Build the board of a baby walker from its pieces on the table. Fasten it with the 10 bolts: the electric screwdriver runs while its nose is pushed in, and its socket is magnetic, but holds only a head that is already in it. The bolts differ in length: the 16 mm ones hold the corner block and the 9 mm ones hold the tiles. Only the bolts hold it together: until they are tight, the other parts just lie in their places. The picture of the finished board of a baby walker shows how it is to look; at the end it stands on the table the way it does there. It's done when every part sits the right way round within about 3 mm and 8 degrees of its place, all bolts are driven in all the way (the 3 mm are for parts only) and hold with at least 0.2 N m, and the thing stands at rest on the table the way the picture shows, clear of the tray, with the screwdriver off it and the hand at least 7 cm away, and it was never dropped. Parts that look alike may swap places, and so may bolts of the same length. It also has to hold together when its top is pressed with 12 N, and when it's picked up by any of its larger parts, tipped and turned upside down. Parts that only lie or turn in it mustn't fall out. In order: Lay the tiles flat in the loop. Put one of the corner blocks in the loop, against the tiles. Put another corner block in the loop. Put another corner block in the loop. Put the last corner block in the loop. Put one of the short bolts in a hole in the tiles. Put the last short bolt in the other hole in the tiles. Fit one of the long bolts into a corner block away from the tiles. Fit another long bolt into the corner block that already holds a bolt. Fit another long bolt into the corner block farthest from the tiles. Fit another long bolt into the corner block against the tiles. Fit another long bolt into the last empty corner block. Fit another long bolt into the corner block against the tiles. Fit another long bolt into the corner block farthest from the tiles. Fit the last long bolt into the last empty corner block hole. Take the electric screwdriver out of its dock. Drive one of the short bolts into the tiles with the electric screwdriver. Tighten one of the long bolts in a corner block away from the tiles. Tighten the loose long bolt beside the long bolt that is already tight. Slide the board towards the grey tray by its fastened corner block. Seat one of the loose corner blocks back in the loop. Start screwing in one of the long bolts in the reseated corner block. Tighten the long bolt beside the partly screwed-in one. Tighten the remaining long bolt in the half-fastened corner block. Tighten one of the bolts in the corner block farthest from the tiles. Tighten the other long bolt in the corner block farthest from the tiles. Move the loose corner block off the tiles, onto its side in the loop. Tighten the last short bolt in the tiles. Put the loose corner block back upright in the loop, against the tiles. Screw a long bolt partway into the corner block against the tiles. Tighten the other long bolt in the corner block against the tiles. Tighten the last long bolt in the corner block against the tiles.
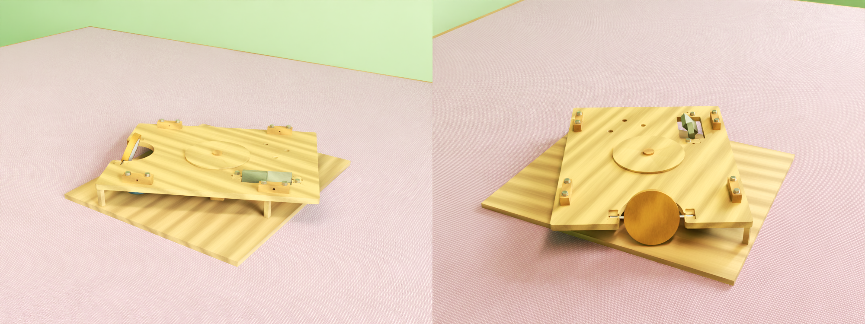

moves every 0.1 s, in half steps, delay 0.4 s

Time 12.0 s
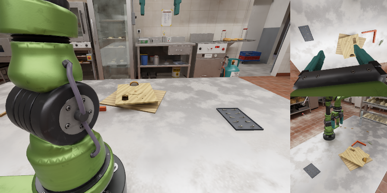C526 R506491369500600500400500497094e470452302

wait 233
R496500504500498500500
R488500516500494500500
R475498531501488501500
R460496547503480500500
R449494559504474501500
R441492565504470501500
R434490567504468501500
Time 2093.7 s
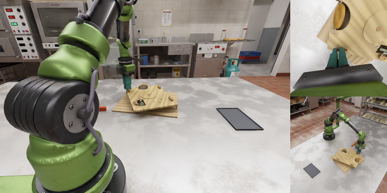C526 R471571414500600500564500423010e481477345

hold
hold
R499500501500514500500
R499500501500530500500
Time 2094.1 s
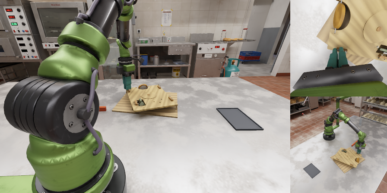C526 R471571414500600500564500423008e481477345

R497500503501552501500
R499500504501568501500
R499500504500576500500
R499500504500578500500
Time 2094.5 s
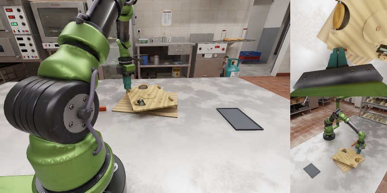C526 R471571414501600500561500421006e480477346

R499500504500578500500
R499500504500576500500
R500500506500576500500
R500500506503578500500
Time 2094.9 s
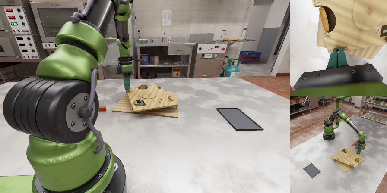C526 R471571414500600500519500402006e478477346

R502500504503578500500
R503500506501578501500
R503500506500578500500
R503500506500576500500
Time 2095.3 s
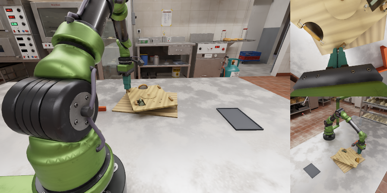C526 R471571415500600499463499407006e474477347

R503500503501576501500
R503500503503578500500
R504500501501578499500
R504500501500578500500
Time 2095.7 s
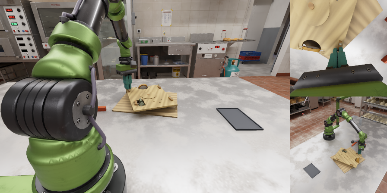C526 R471571416500600499418500442006e470477347

R506500500500578500500
R504500498500578500500
R504498498500578500500
R504498498500578500500
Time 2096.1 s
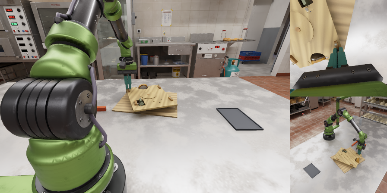C526 R472571416500600500400500495006e467477348

R504498498501576499500
R503500497501576499500
R503498497500578500500
R503498497500578500500
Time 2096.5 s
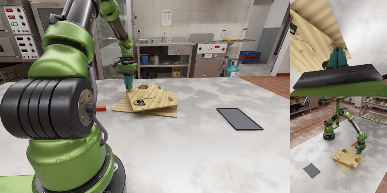C526 R473571416500600499414500551006e463477348

R503498497500578500500
R503498497500576500500
R501498496500562500500
R501498496500546500505
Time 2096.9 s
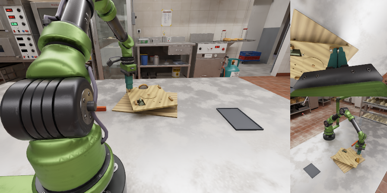C526 R473571416500600500455500589006e459477348

R500498497500526500500
hold
hold
hold
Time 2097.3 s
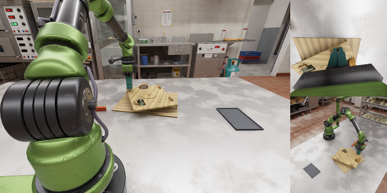C526 R473571415500600500506500600006e455478348

hold
hold
R499500501499486499500
R499500501499468499500
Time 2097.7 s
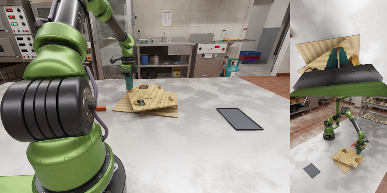C526 R474570415500600501518499598011e455477348

R500502503500448500500
R502500504500432500500
R502500504500424500500
R500500503500422500500
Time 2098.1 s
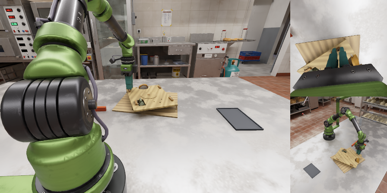C526 R473570415500600500514500599011e455478348

R499500501500422500500
R499500504500424500500
R497500503500424500500
R497502500500422500500
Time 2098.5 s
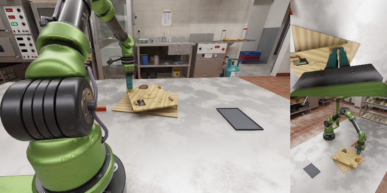C526 R473570415500600500469500595011e458477348

R497500500500422500500
R496500502500422500500
R496500502500422500500
R497500500500424500500
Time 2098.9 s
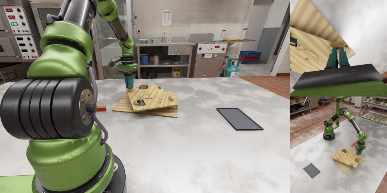C526 R473570416500600500422500563011e462477348

R496500499500424500500
R496500499499422499500
R496500499499422499500
R496500499500422500500
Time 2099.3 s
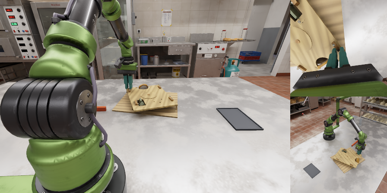C526 R472571416500600500401500510011e466477348

R499500499500422500500
R499500499500422500500
R497500497500424500500
R497500497500424500500
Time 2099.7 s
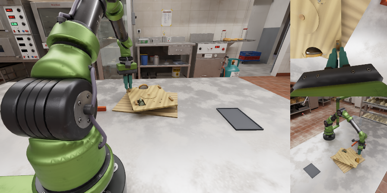C526 R471571416501600500411500455011e469477347

R497498497500422500500
R500500494500422500500
R500502494500422500500
R501502496500422500500
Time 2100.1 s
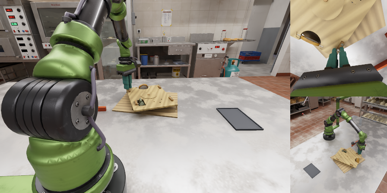C526 R471571416500600500450500414011e473477347

R501500499500424500500
R501500499500426500500
R503500497500436500500
R501500499500452500500
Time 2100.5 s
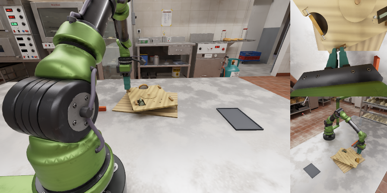C526 R471571415500600500497500400011e477476346

R501500499500474500500
R500500500
hold
hold
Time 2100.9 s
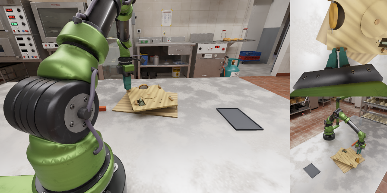C526 R471571414500600500555500416011e480477345

hold
hold
hold
hold
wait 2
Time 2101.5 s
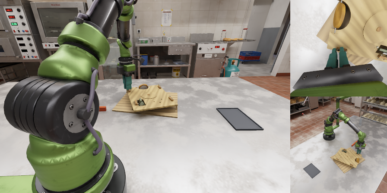C526 R471571414500600500564500423011e481477345

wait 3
R500500500500500500497
hold
hold
R500500500500500500497
hold
hold
R500500500500502500500
R500500500500516500500
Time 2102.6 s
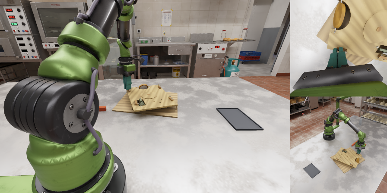C526 R471571414500600500564500423006e481477345

R497500500500532500508
R496500502500554500500
R497500503500570500500
R497500503500576500500
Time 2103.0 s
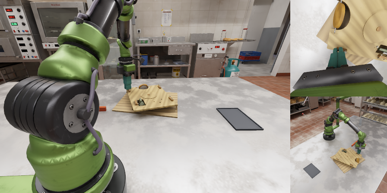C526 R471571414500600500562500422005e481477345

R497500503500576500500
R497500503499578501500
R499500504499578501500
R499500504500578500500
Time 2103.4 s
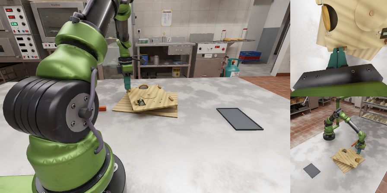C526 R471571415500600501525501403005e478477346

R500500503501578501500
R500500503501576501500
R500502503500576500500
R501502501500578500500
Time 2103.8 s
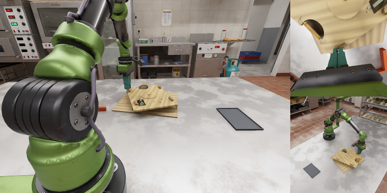C526 R471571415501600500468500405006e474477347

R501502501501578501500
R503502500499578501500
R504502501499578501500
R506502500500578500500
